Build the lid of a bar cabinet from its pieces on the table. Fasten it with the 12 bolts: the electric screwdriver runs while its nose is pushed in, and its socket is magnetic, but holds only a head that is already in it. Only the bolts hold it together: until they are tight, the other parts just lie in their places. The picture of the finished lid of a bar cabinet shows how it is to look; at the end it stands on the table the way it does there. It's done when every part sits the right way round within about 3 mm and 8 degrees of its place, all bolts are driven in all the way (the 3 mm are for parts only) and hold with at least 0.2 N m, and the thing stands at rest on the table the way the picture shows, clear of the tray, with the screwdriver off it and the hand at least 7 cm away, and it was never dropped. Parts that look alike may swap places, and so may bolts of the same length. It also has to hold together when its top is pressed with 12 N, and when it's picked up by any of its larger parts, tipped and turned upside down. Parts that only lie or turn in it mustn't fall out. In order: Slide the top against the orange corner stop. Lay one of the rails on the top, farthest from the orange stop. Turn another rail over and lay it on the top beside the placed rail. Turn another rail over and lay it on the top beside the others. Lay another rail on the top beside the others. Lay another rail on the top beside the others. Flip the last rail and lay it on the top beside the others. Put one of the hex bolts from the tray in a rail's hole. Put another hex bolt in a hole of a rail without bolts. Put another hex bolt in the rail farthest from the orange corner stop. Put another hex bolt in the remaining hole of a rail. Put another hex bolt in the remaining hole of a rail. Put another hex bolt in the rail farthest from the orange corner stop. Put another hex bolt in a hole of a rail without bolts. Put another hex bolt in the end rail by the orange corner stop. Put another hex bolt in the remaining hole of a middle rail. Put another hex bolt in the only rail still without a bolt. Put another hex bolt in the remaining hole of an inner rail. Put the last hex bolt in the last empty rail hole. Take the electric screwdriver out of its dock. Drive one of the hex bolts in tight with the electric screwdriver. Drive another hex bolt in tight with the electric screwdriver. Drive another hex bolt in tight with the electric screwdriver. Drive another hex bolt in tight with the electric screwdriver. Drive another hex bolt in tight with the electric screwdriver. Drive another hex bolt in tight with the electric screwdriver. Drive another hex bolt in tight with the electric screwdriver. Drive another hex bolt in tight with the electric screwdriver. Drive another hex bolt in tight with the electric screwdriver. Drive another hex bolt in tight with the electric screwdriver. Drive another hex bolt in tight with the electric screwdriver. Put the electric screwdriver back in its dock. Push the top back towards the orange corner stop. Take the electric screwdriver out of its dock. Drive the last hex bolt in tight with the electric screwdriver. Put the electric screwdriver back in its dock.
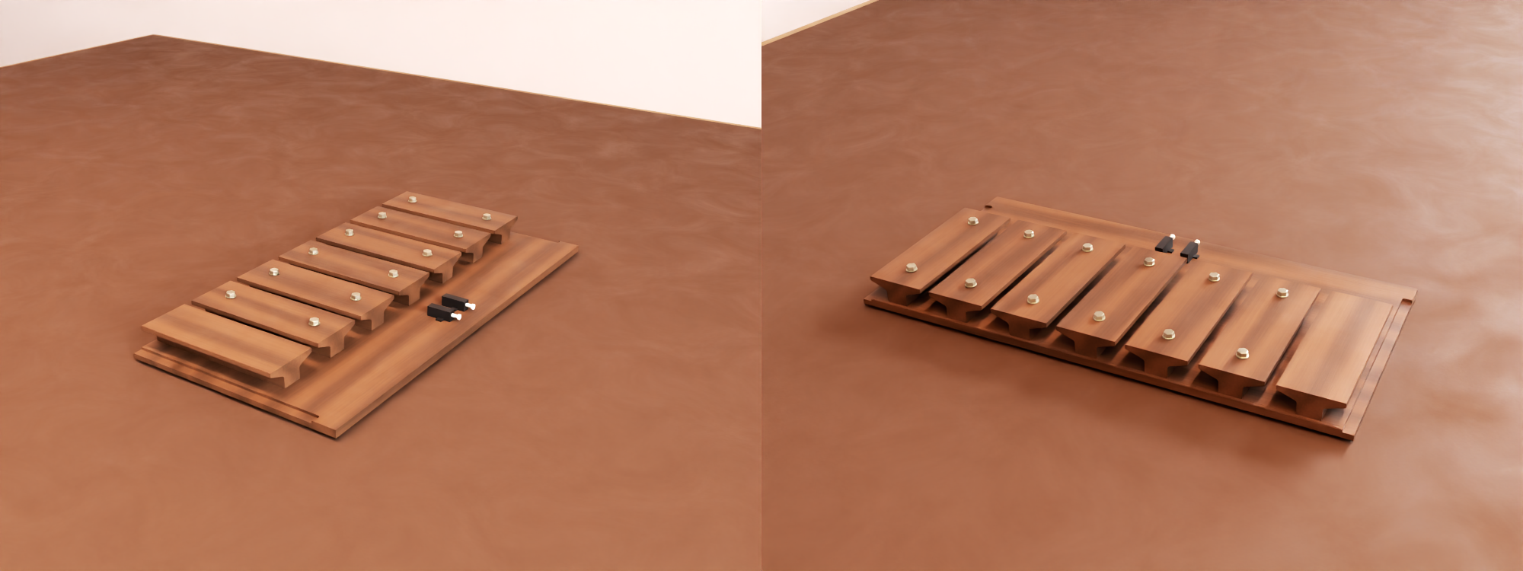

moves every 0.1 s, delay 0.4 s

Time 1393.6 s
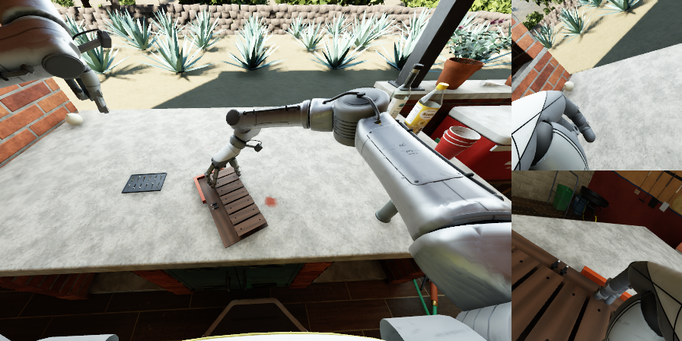C546 R468628364495599489412490454102t509491633i526607636m507611636r489547561e557547339 L391556368500600500568500427030t514481622i517418624m507453580r489456571e356527278

R502489499i500502500r500499506e499494500
R502486499t500499500r500499506
R502486499r500499505
R501489498r500498504
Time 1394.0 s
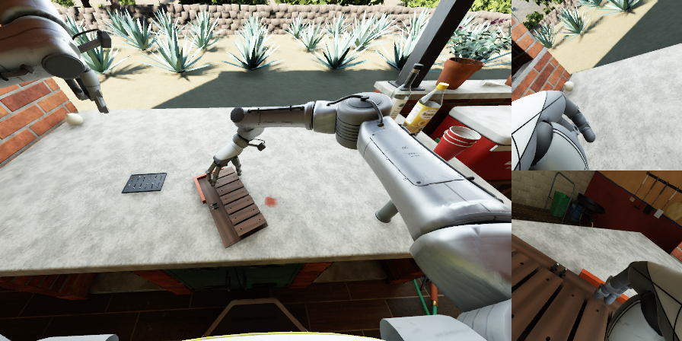C546 R470627364492599486412486454103t509492633i526611635m507611636r489546561e559549338 L391556368500600500568500427030t514481622i517418624m507453580r489456571e356527278

R501493499500500501500r500499503
R501497499
Rr500500501
hold
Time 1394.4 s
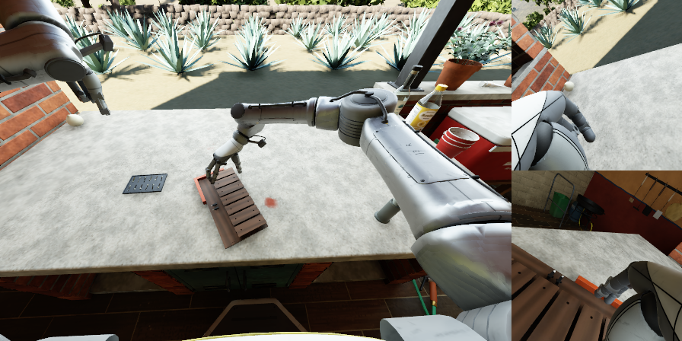C546 R470624364492599487412486454104t509490633i526611635m507612636r489545568e560547339 L391557368500600500568500427030t514481622i517418624m507453580r489456571e356528278

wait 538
R502496499 L500502498501498500500t500499500i500501500
R503492498 L498508496501496500500t500495500i500504499m500500499r500500499
R511488498500503499500 L497516493501492500500t501489498i501511497m500500497r500500497
R522485497500506499500 L496522492502488499500t502481496i503519494m500500496r500500497
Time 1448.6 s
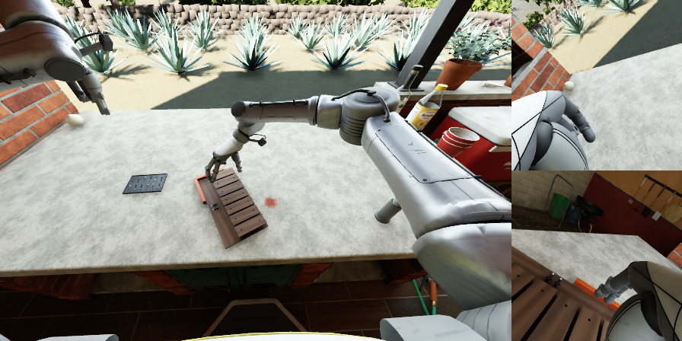C546 R470622364491599486412486454104t509490633i526610636m507612636r489543571e561546338 L391557368500600500568500427030t514481622i517418624m507453580r489456571e356527277

R533480497501509499500e536477494 L495528491502485499500t501481495i503518494r500500497
R541476496501511499500 L494533488502483500500t501480494i503518493m500500497r500500497
R544473495500512499500e544469486 L492536488503482500500t500488498i501510499m500500497r500500497
R545474496500512498500 L492538489503482499500t499494501i500504502m500500497r500500497
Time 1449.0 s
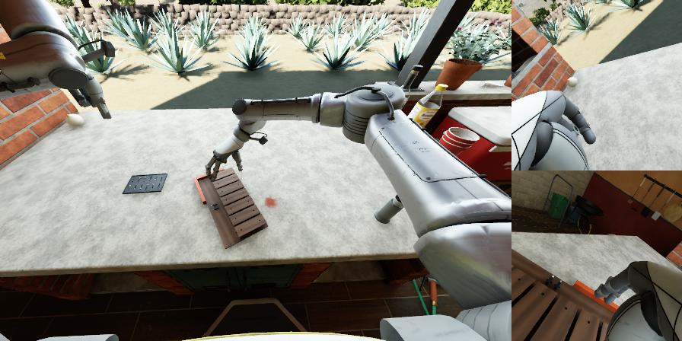C546 R471620364491599486412486454104t509490633i526610636m507612636r489543571e564544338 L390560367500600501571501430025t515478622i517421623m507453580r489456571e355529277

R545475497500512498500 L492539490503482499500t499500502i500500503m500500497r500499497
R545476497500512498500e538474478 L493540490502482499500t498507504i498492506m500500507r500500507e500516505
R546476497500512498500 L493540490502482500500i499494505m500500504r500501506
R546474497501513498500e534474473 L492540490503482500500t499504502i499496503m500500506r500500506
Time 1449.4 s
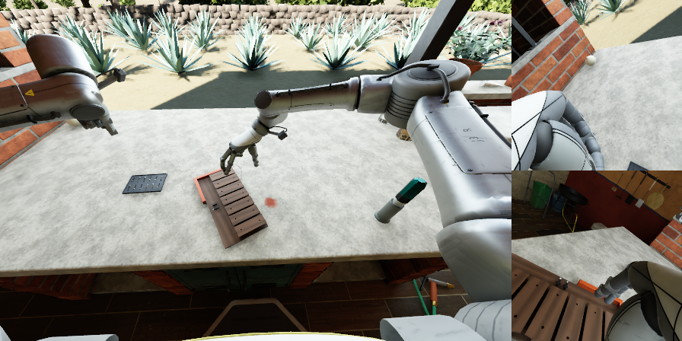C546 R488609363491599489405488470104t509490633i526610636m507612636r489543571e582531334 L386575363501600506587502452000t519455617i520443617m507453574r489456566e353534275

R546475496501513498500 L492542490503482499500r500500502
R547476495500512498500e532480469 L491543490503482499500i500501500
R547478495500512498500 L492543491502483500500
R546478495500513498500 L493542491502484500500
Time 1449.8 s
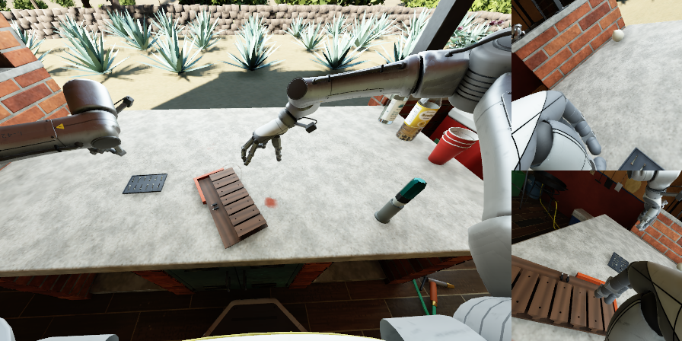C546 R507599362492599492401491489104t509490633i526610636m507612636r489543571e600519324 L382593359500600510597502478000t518461622i519437624m507453577r489457569e353541276

R546478495500513497500e525486465 L495539492502488500500
R548478495500513497500 L497534494502493500500
R549479495501513498500i500502499 L499525496501496500500e503513504
R549482495501513498500e523496464 L501516498
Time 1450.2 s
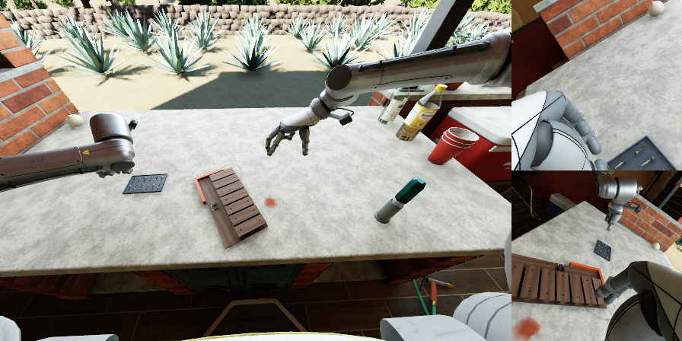C546 R527589360493600495401493508104t509490633i526610636m507612636r489543571e616509309 L378613355498599514600501505000t518462622i519437624m507453580r489457571e353551277

R549483496500513497500 L501508499
R549482496500513497500i500504499 L500503499
R548482496500513497500
R548482496500513497500
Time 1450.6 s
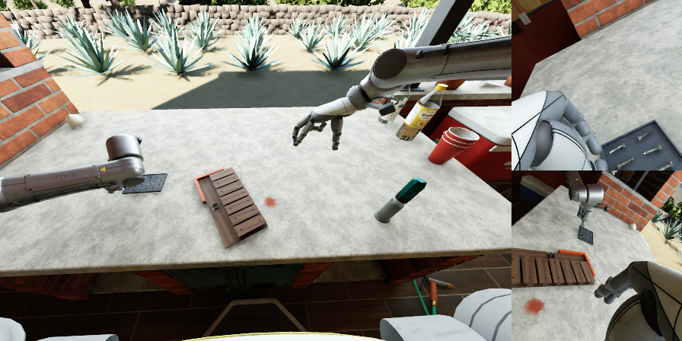C546 R548579359494600497404495528104t509490633i526610636m507612636r489543571e629504291 L376628353497599516598500518000t518462622i519437624m507453580r489457571e354559278

R544484496501512498500
R537487496501510498500
R527491497500507498500
R516494499500504498500
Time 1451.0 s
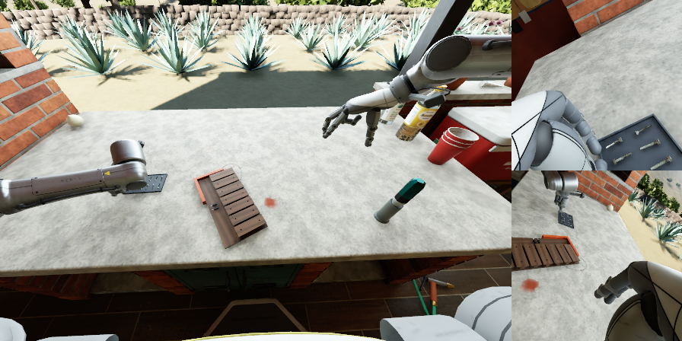C546 R566574357496600499411497545104t509490633i526610636m507612636r489543571e638506275 L376631353497599516598500518000t518462622i519437624m507453580r489457571e354560279

R508496500500502499500
R503498500500501499500
hold
hold
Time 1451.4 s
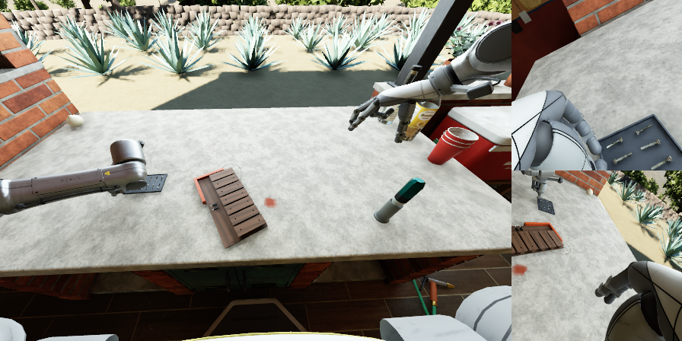C546 R585567356498600500420499560104t509490633i526612635m507612636r489543571e643510264 L376631353497599516598500518000t518462622i519437624m507453580r489457571e354560279

hold
hold
hold
hold
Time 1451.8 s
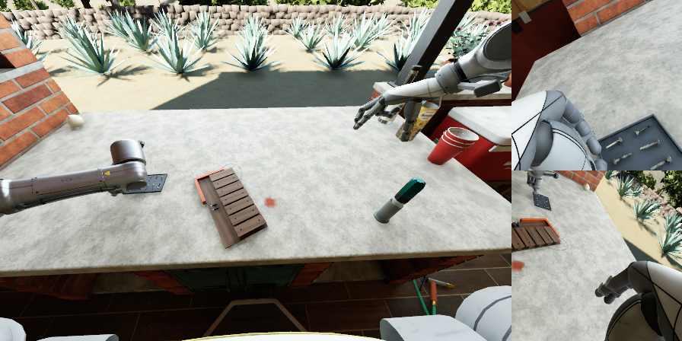C546 R587567356500600500421500562104t509490633i526612635m507612636r489543571e643510263 L376631353497599516598500518000t518462622i519437624m507453580r489457571e354560279

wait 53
L500500502
L500502505
L499505509
L499508511
L499507508
L500505503
L500503499
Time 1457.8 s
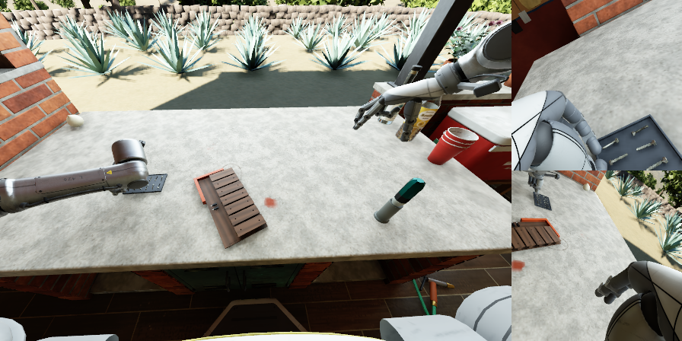C546 R587567356500600500421500562104t509490633i526612635m507612636r489543571e643510263 L376632355497599515598500518000t518462622i519437624m507453580r489457571e354561280

L500502498
L500501499
L500501499
hold
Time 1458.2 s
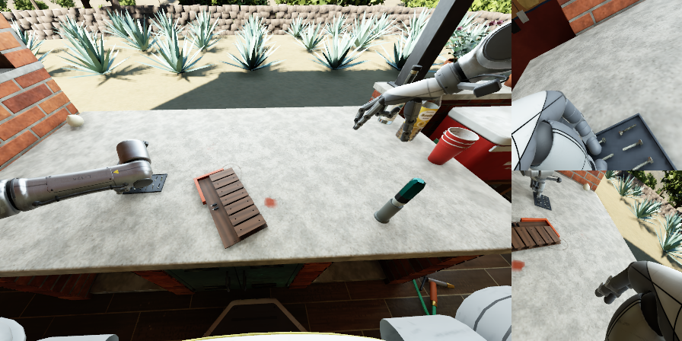C546 R587567356500600500421500562104t509490633i526612635m507612636r489543571e643510263 L376635358497599515598500518000t518462622i519437624m507453580r489457571e356563282

hold
Lt500499500i500502500
Lt501496500i501505500
Lt501495500i501506500
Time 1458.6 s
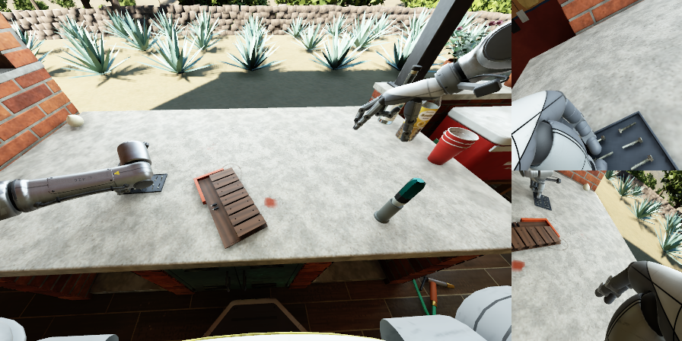C546 R587567356500600500421500562104t509490633i526612635m507612636r489543571e643510263 L376636358497599516598501518000t518462622i519437624m507453580r489457571e356564282

Lt501495500i501506499
Lt500499500i500501499
Lt500497499i500504498m500500499r500500498
Lt500497499m500500497r500500497
Lm500500496r500500497
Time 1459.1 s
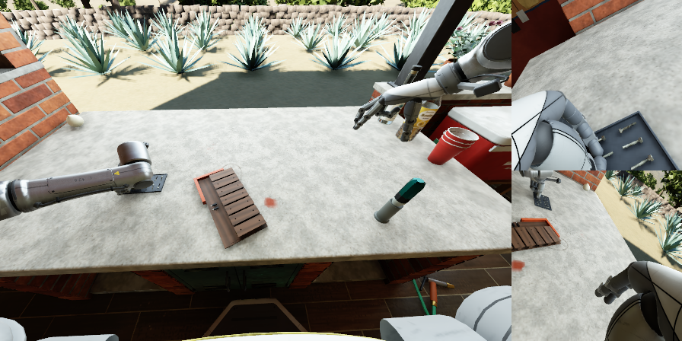C546 R587567356500600500421500562104t509490633i526612635m507612636r489543571e643510263 L376635358497599516598500518000t518457622i520442624m507453580r489457571e356564282

Lt500497499m500500496r500500497
Lm500500497r500500497
Lm500500497r500499498
Lr500499498
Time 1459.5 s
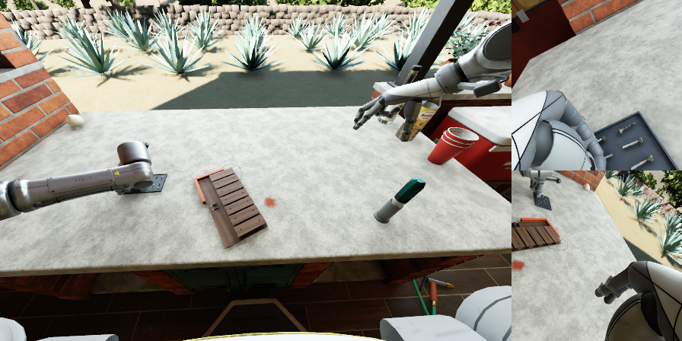C546 R587567356500600500421500562104t509490633i526612635m507612636r489543571e643510263 L376635358497599516598501518000t518456622i520445623m507453578r489457569e356564282

hold
Lm499499499r500499499
hold
hold
hold
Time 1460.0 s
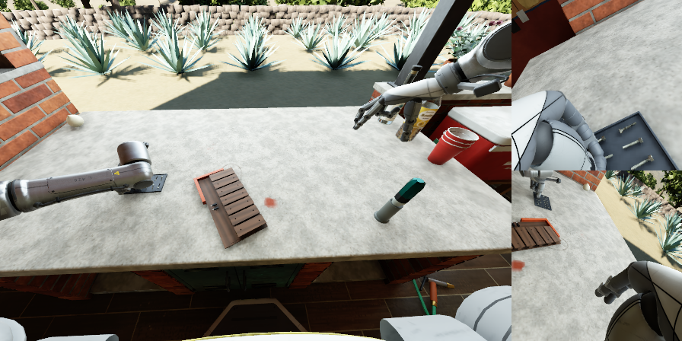C546 R587567356500600500421500562104t509490633i526612635m507612636r489543571e643510263 L376635358497599516598501518000t518456622i520445623m507453573r489456565e356564282

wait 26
Lt500497499
Lt500497499
Lt500497499
Lt500497499
Lt500497499
Lt500497499
Lt500497499
Lt500497499
Lt500497499
Lt500497499
Lt500497499
Lt500497499
Lt500497499
Lt500497499
Lt500497499
Lt500497499
Lt500497499
Lt500497499
Lt500497499
Lt500497499
Lt500497499
Lt500497499
Lt500497499
Lt500497499
Lt500497499
Lt500497499
Lt500497499
Lt500497499
Lt500497499
Lt500497499
Lt500497499
Lt500497499
Lt500497499
Lt499497499
Lt499497499
Lt499497499
Lt499497499
Lt499497499
Lt499497499
Lt499497499
Lt499497499
Lt499497499
Lt499497498
Lt499497498
Lt499497499
Lt499496499
Lt499496499
Lt499497499
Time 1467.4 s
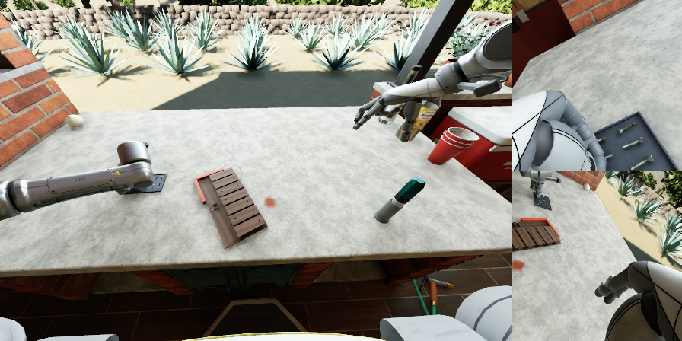C546 R587567356500600500421500562104t509490633i526612635m507612636r489543571e643510263 L376635358497599516598501518000t518456622i520445623m507452572r489455564e356564282

Lt499497499
Lt499497499
Lt499497498
Lt499497498
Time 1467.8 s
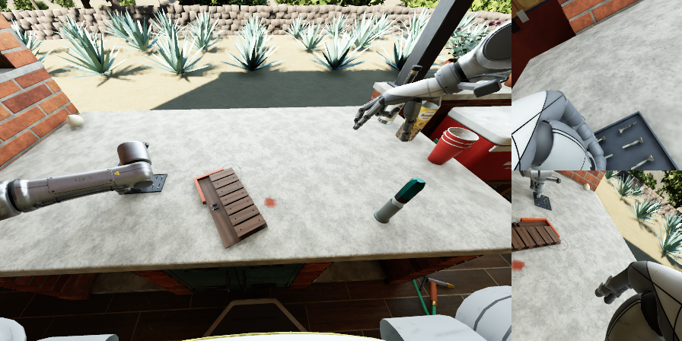C546 R587567356500600500421500562104t509490633i526612635m507612636r489543571e643510263 L376635358497599516598501518000t518456623i520445623m507452572r489455564e356564282

Lt499497499
Lt499496499
Lt499496499
Lt499497499
Lt499497499
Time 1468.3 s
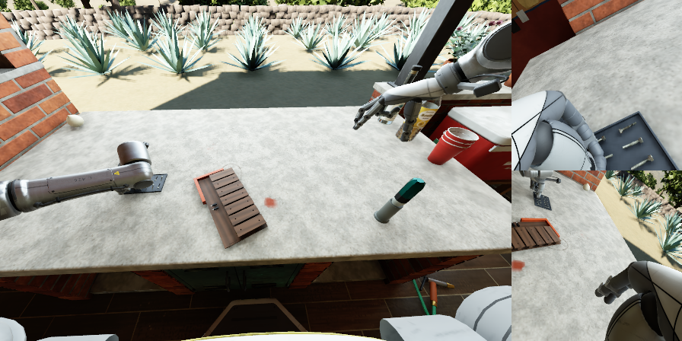C546 R587567356500600500421500562104t509490633i526612635m507612636r489543571e643510263 L376635358497599516598501518000t518457622i520445623m507452572r489455564e356564282

Lt499497498
Lt499497498
Lt499497499
Lt499496499
Lt499496499
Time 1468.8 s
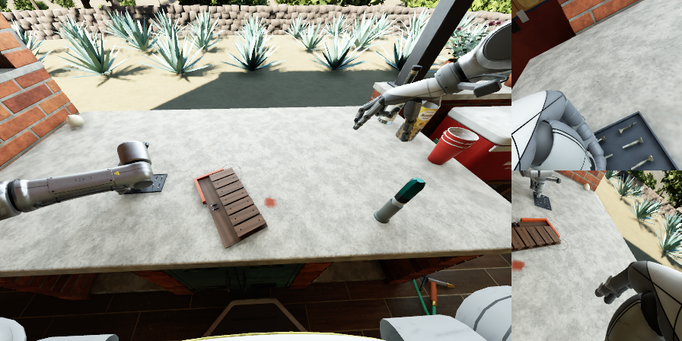C546 R587567356500600500421500562104t509490633i526612635m507612636r489543571e643510263 L376635358497599516598501518000t518456623i520445623m507452572r489455564e356564282

Lt499497498
Lt499497499
Lt499497499
Lt499496499
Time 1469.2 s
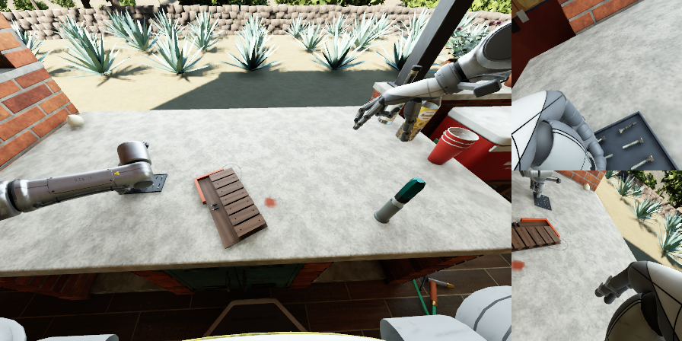C546 R587567356500600500421500562104t509490633i526612635m507612636r489543571e643510263 L376635358497599516598501518000t518456622i520445623m507452572r489455564e356564282

Lt499496498
Lt499497498
Lt499497499
Lt499497499
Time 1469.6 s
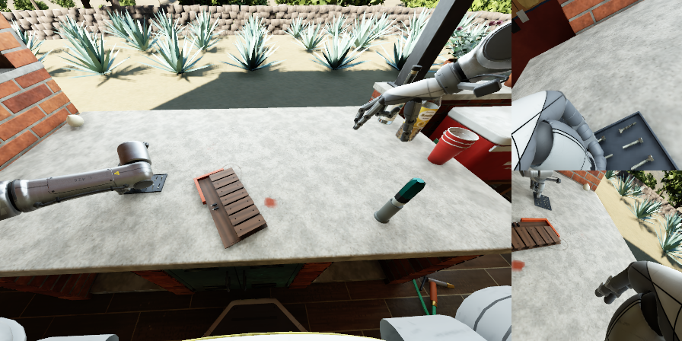C546 R587567356500600500421500562104t509490633i526612635m507612636r489543571e643510263 L376635358497599516598501518000t518456623i520445623m507452572r489455564e356564282

Lt499496499
Lt499496498
Lt499497498
Lt499497499
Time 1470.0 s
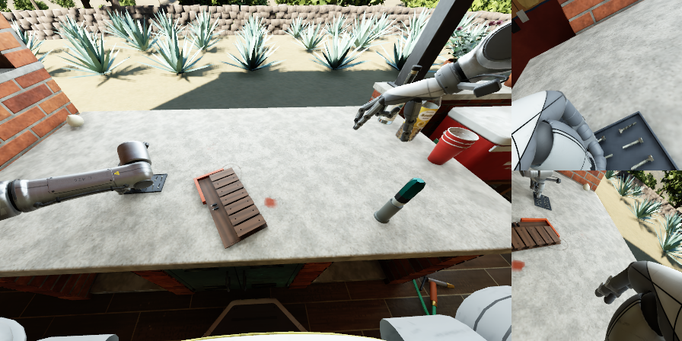C546 R587567356500600500421500562104t509490633i526612635m507612636r489543571e643510263 L376635358497599516598501518000t518457622i520445623m507452572r489455564e356564282

L500496499t499497499i500502499m500500501
L500492499t499497499i500501499r500500501
L503485498499501501500t499498499
L507480498498504502500t499498499m500500501r500501501
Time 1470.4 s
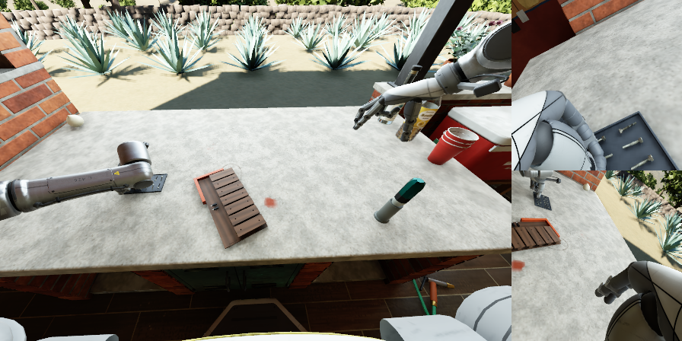C546 R587567356500600500421500562104t509490633i526612635m507612636r489543571e643510263 L376635358497599516598501518000t518457622i520445623m507452572r489455564e356564282

R500499498 L514480497496508504500t499498499m500501502r500501501
L521483495494511507500t499498499i500501500
R500499499 L526487494493513509500t499498499r500500501
L528490494493513509500t499499499e512496520
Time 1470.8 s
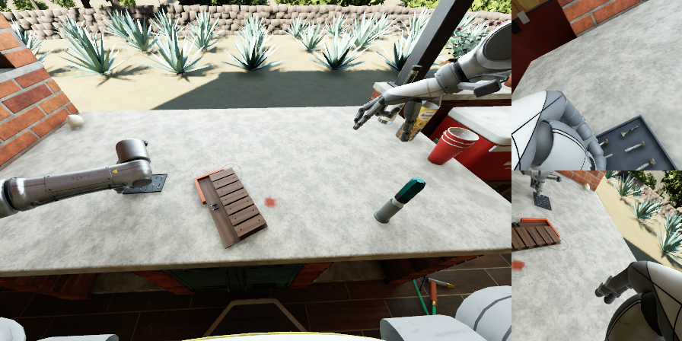C546 R587567356500600500421500562104t509490633i526612635m507612636r489543571e643510263 L376632358496599515598501517000t519456622i520444623m507452573r489455565e356562282

L529492493493514509500t499499499r500500501e513488523
Re498496502 L529491493492514509500t499499499m500500501e515482524
L529492493492514508500t499498499e518477526
L528492493492514508500t499498500e521471528
